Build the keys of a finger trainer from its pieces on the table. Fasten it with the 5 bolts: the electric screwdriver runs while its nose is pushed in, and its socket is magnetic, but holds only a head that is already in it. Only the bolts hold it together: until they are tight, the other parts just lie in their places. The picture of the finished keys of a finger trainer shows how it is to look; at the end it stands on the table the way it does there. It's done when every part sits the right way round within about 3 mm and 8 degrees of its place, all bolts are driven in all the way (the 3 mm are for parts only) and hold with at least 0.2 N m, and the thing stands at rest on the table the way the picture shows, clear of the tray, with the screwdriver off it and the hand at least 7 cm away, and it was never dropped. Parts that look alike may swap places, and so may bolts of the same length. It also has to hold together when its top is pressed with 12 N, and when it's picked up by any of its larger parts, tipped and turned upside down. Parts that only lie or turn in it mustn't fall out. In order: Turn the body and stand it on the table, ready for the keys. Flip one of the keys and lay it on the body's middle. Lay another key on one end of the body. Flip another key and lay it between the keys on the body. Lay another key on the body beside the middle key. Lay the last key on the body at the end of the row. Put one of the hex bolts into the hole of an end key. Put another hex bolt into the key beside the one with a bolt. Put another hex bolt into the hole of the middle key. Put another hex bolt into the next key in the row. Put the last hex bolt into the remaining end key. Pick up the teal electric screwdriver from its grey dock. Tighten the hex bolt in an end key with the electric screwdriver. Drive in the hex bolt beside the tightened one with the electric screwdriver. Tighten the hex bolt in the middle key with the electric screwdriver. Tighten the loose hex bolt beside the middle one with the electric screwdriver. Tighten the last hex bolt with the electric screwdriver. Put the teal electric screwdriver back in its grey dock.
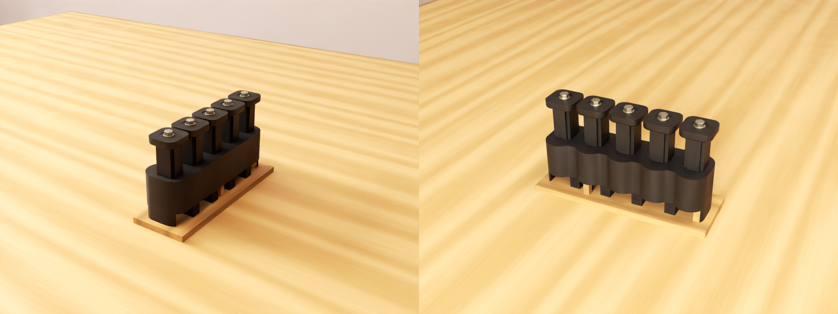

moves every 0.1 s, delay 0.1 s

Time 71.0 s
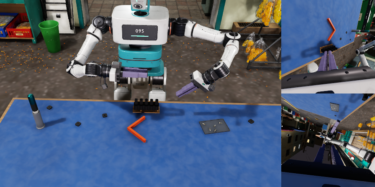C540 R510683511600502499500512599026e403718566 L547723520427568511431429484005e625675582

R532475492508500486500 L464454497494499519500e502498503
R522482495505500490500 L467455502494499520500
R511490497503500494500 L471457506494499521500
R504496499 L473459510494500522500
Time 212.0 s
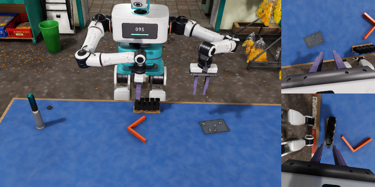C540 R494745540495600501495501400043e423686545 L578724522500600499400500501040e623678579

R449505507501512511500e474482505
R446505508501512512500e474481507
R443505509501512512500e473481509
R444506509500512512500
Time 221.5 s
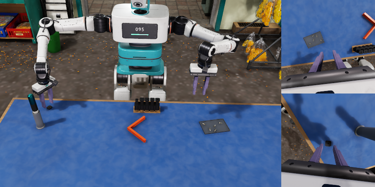C540 R361766539494600502448498414044e360672607 L578724522500600499400500501040e623678579

R502503500499499498500
hold
hold
hold
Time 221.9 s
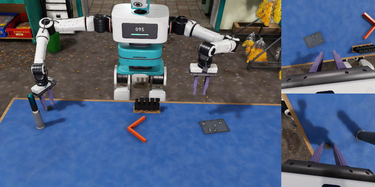C540 R362768538500600500452500412044e360672608 L578724522500600499400500501040e623678579

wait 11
R500500500500500500492
R500501500
R500502501
R500504501
R499505501
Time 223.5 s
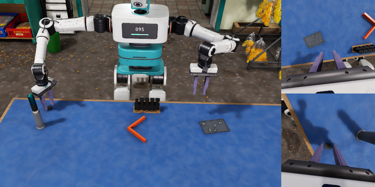C540 R362769538500600500452500412036e360672608 L578724522500600499400500501040e623678578

R499504500
R500504500
R500504500
R500504500
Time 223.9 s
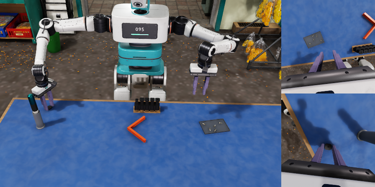C540 R362771538500600500452500412036e360672607 L578724522500600499400500501040e623678578

R500504500
R500500500
hold
R499500500500500500500
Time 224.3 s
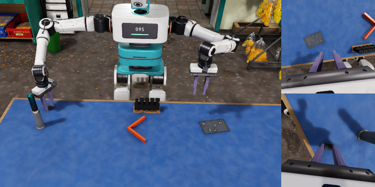C540 R362771538500600500452500412036e360672607 L578724522500600499400500501040e623678579

hold
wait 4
R501499500
R501499500500499500493
hold
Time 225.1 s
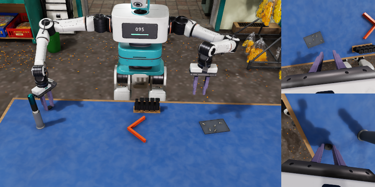C540 R362771538500600500452500412036e360672607 L578724522500600499400500501040e623678578

hold
hold
R500500500500500500471
hold
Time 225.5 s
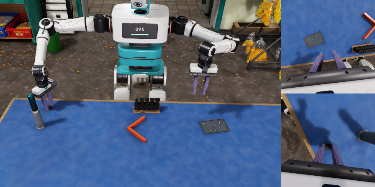C540 R362771538500600500452500412029e360672607 L578724522500600499400500501040e623678578

R500499500
R500495500
R500490500
R500488501
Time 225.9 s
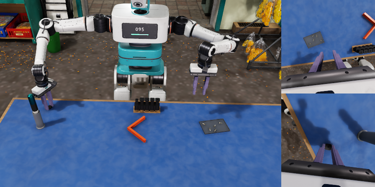C540 R362770538500600500452500412027e360672607 L578724522500600499400500501040e623678578

R500488500
R500492500
hold
hold
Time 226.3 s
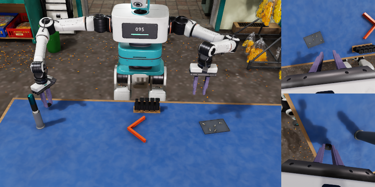C540 R362765538500600500452500412027e360672609 L578724522500600499400500501040e623678578

hold
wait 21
R504499500 L503505500500500500484
R512498500500499500500 L509513501
R523496500500497500500 L517523502
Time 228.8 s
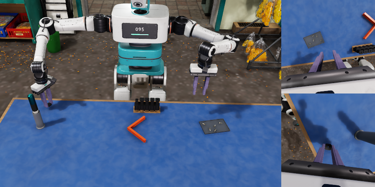C540 R362765538500600500452500412027e360672609 L578725522500600499400500501040e623679579

R534494500500496500500 L524533504
R543492499500495500500 L529539504
R549491498500495500500 L532542504
R550492498501495499500 L533543504
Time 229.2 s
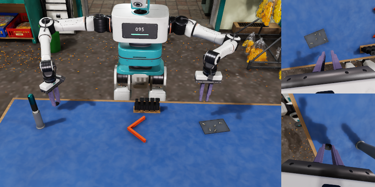C540 R377762539499600500458499409027e360672608 L588738524500600499400500501024e628681587

R549493498501494499500 L531541504
R549493498500494499500e505494478 L526534503
R550492498500495499500 L519526502
R551492498500495499500 L511516501
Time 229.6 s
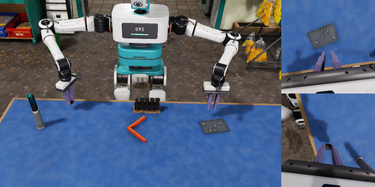C540 R399759538500600500466500406027e362670600 L602756526500600499400500501024e630681595

R551493500500494500500e511495468 L505507501
R550493500500494500500 Le501502501
R549494499500494499500e517494465
R548494499500494499500 Le500503500
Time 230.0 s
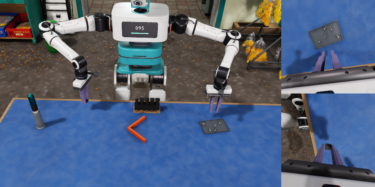C540 R421756538499600500474500404027e367669586 L605760527500600499400500501024e631681597

R549492498500494499500e524491463 L499499499
R551493500501495500500
R552491498500495500500
R551493500500494499500
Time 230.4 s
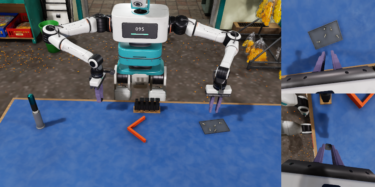C540 R443752538499600500482500402027e378665569 L605760526500600499400500501024e631681596

R549492500500494499500
R548492500500495499500e537494472
R550493500500494499500
R549494500499494499500
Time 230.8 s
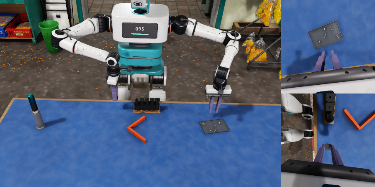C540 R466749539499600501491501400027e395664555 L605760526500600499400500501024e631681596

R547494501500495499500
R539495500500496499500
R528496499499497499500
R516498499
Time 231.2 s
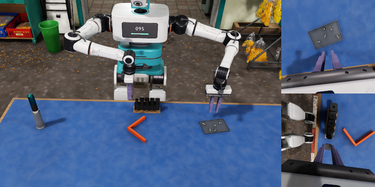C540 R486746540500600501499501400027e413664547 L605760526500600499400500501024e631681596

R506499499500499500500
R501500500
hold
hold
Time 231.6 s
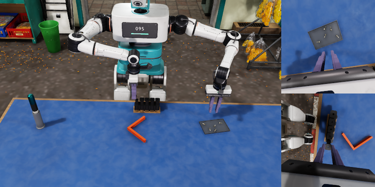C540 R490746539500600500500500400027e417664545 L605760526500600499400500501024e631681596

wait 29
R501501500499500499500
R503503500497500497500
R505504500497500497500
R504504500497500497500
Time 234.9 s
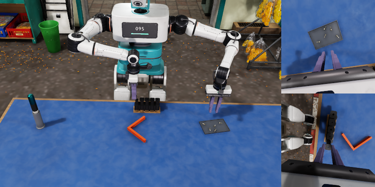C540 R491746539502600498500498400027e416664546 L605760526500600499400500501024e631681596

R504504501496500497500
R504505501496500496500
R504504501497500496500
R502504500
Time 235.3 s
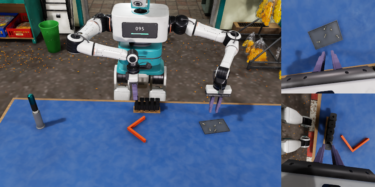C540 R493748540507599493500493400027e415665546 L605760526500600499400500501024e631681596

R501504500
R501504500
R501504500
R501504500
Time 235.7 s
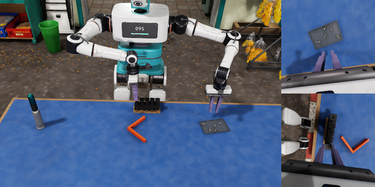C540 R493750540509599492500492400027e414666546 L605760526500600499400500501024e631681596

R500504500
R500500500
hold
hold
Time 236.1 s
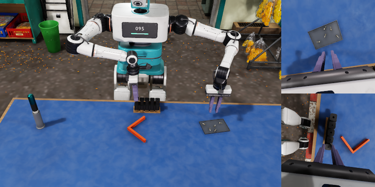C540 R493751540509599492500492400027e414667546 L605760526500600499400500501024e631681596

hold
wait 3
R500500499
R501501498
R501501498500501500500
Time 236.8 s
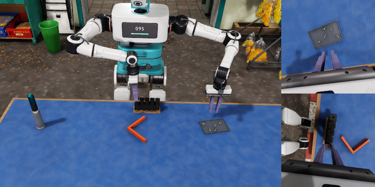C540 R493751540509599492500492400027e414667546 L605760526500600499400500501024e631681596

R502502498500502500500
R502502498500500501500
R503502498501496502500
R503502498503497502500
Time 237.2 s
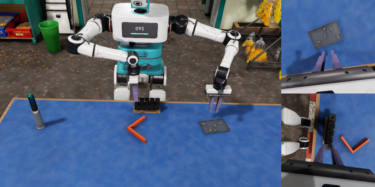C540 R494751539507599492500492400027e415667546 L605760526500600499400500501024e631681596

R502502499503502502500
R503502498502501502500
R503502498502497502500
R503502498502497501500
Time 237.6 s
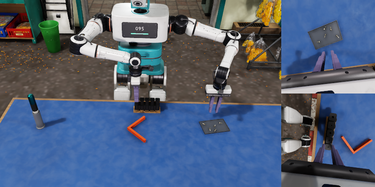C540 R494751539503600497501497400027e419667545 L605760526500600499400500501024e631681596

R502502499502501501500
R501502499501502501500
hold
R501502500500500500500
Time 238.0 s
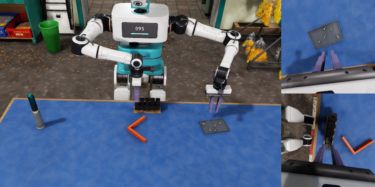C540 R494751539500600500501500400027e421667544 L605760526500600499400500501024e631681596

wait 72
R500502500500500500515
R500502500500500500511
hold
hold
hold
